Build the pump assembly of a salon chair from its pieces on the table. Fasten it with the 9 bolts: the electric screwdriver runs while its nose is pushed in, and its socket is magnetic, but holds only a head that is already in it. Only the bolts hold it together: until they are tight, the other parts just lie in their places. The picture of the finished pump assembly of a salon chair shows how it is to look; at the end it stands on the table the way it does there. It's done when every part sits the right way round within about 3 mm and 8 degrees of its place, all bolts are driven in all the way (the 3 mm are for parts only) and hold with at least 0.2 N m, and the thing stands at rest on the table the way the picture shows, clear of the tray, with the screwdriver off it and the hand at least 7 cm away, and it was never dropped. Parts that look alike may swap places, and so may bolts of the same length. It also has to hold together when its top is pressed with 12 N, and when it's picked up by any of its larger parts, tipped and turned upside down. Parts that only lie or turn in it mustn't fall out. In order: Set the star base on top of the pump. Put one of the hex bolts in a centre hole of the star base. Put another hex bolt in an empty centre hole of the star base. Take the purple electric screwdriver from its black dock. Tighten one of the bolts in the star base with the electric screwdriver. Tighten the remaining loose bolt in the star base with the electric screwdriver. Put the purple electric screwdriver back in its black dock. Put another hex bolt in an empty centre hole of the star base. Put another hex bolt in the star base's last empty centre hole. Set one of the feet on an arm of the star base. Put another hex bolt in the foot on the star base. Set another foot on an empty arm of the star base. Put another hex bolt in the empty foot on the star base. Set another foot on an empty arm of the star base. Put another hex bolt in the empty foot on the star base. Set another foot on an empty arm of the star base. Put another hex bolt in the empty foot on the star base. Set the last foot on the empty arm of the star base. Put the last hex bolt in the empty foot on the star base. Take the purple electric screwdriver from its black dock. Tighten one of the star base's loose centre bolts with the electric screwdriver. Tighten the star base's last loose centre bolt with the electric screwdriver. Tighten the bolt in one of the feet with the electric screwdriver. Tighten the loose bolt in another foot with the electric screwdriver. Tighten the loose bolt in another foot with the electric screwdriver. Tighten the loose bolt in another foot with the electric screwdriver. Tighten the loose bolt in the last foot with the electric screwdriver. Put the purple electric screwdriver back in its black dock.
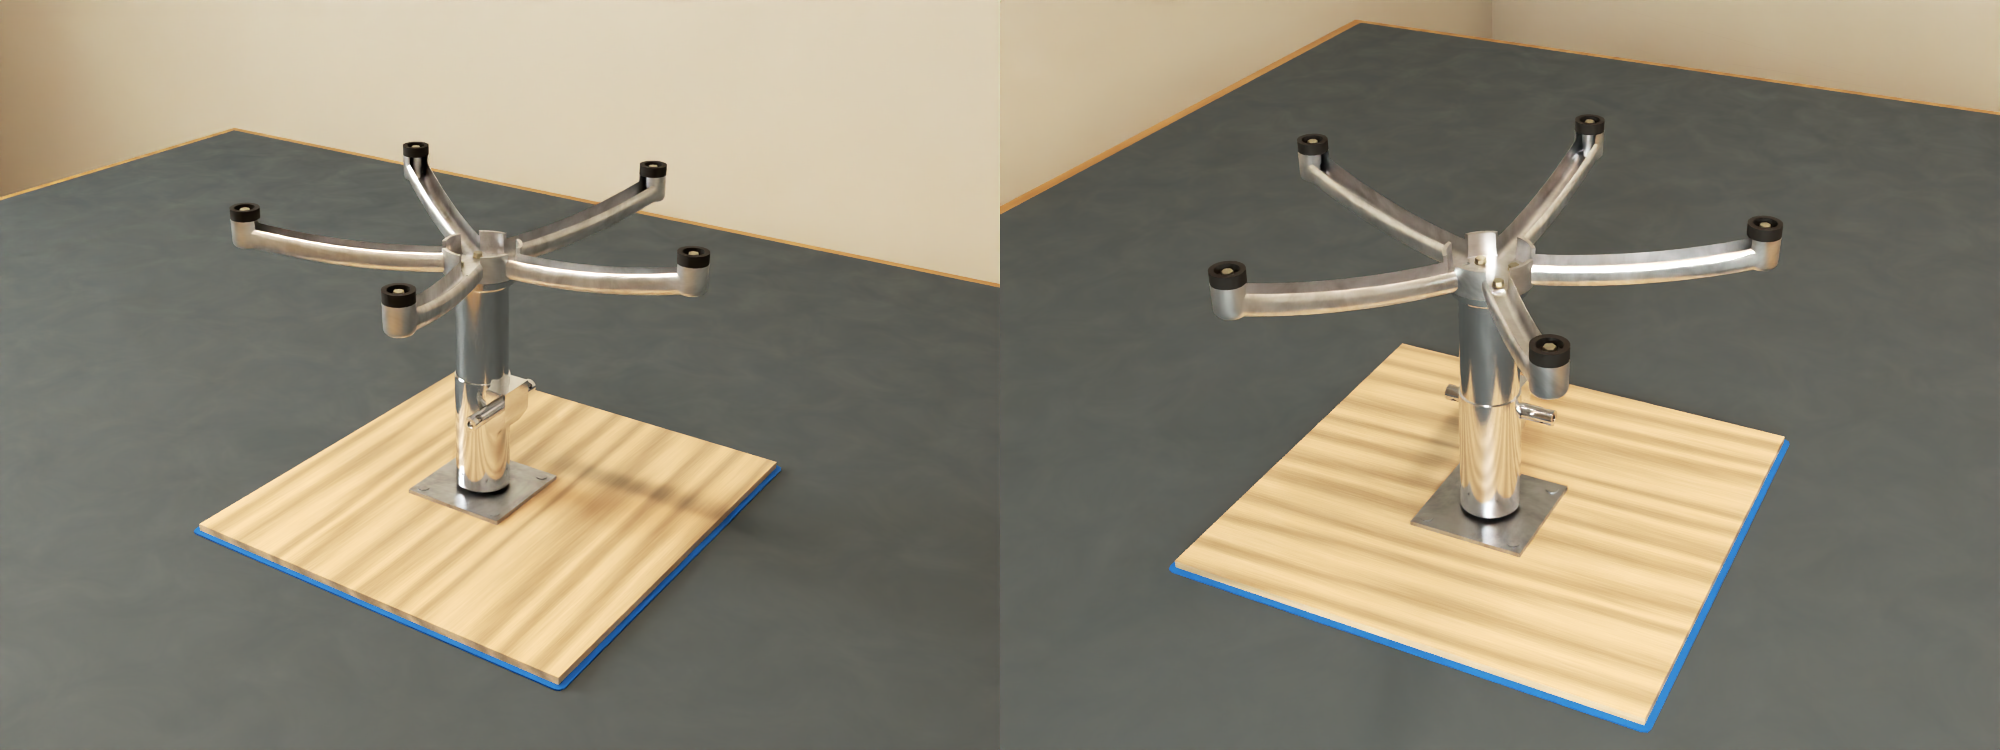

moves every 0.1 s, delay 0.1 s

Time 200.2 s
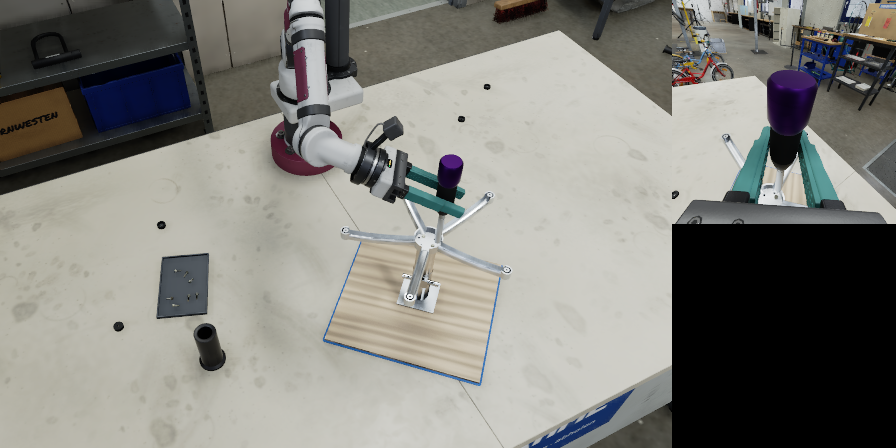C549 R550682417592537486485499401031

R500500500
R501500500
hold
R500499500
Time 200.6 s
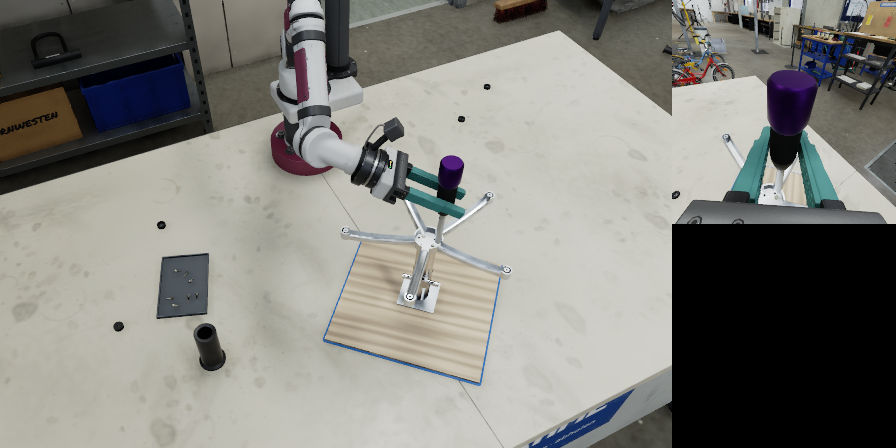C549 R551682417592537486485500401031

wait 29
R499501500
R497502501
R496503501
R497503501
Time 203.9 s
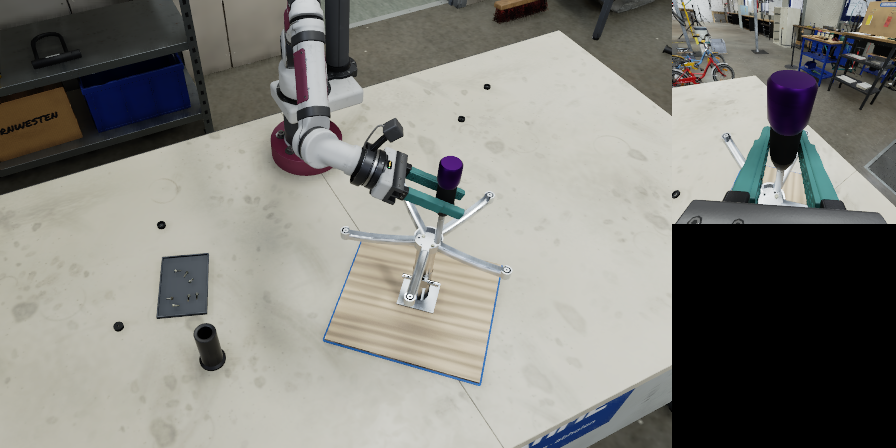C549 R550682417592537486485500401031

R497504501
R497504501
R498504501
R499503500
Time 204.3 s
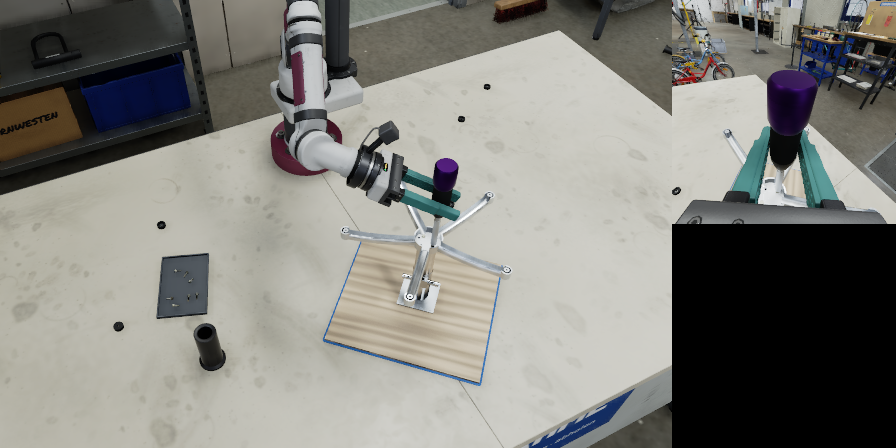C549 R549684418592537486485500401031

R500503500
R500503500
R500503500
R500504500
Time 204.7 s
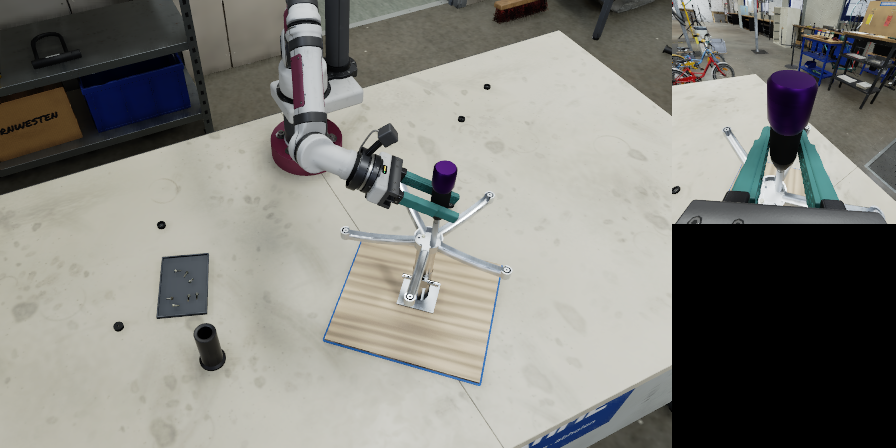C549 R549685418592537486485500401031

R500504501
R500504501
R500504500
hold
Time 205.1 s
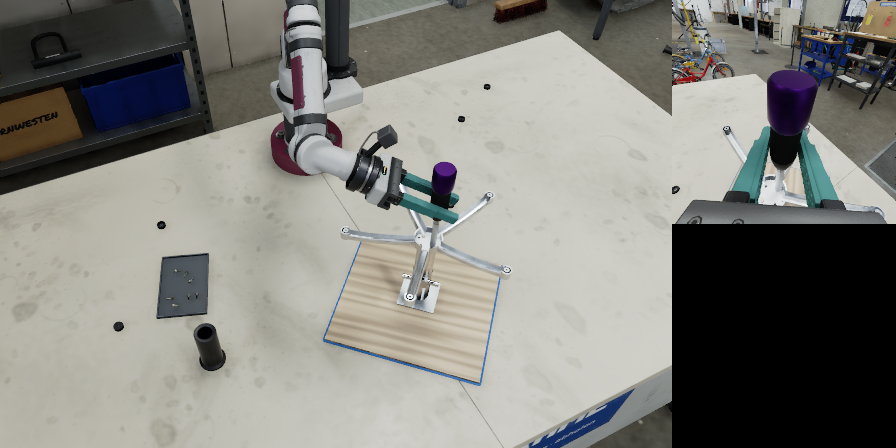C549 R549686418592537486485500401031

R500503500
hold
R500503500
hold
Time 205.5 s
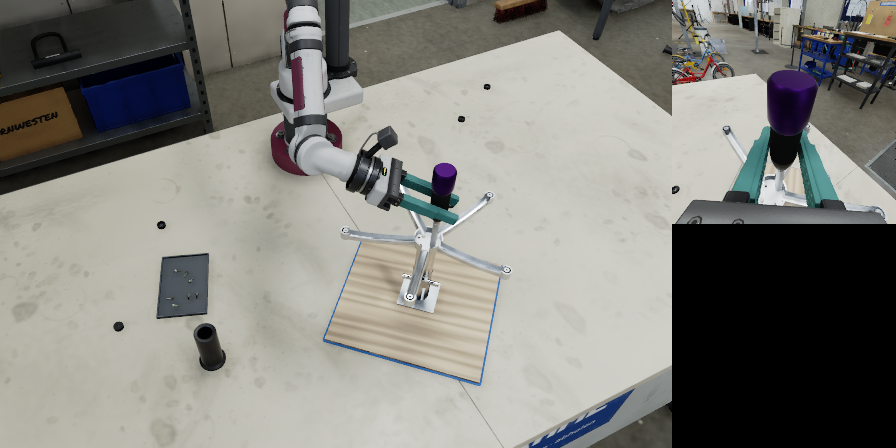C549 R549686418592537486485500401031

hold
R500503500
R500504500
hold
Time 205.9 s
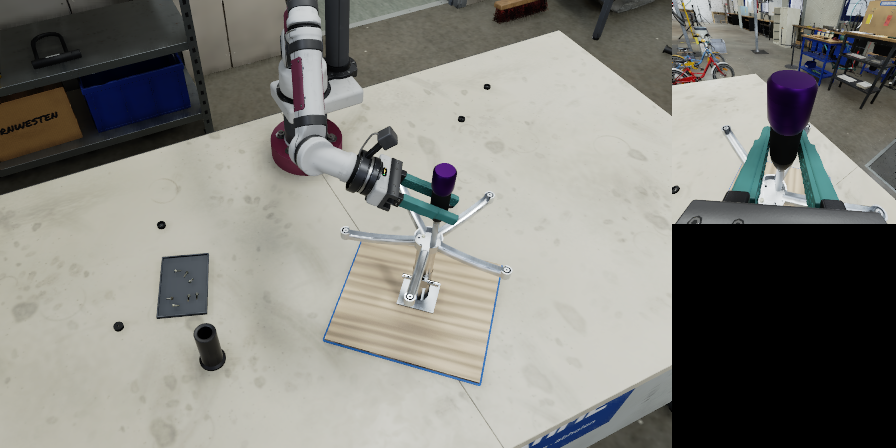C549 R549686418592537486485500401031

hold
hold
R500504501
hold
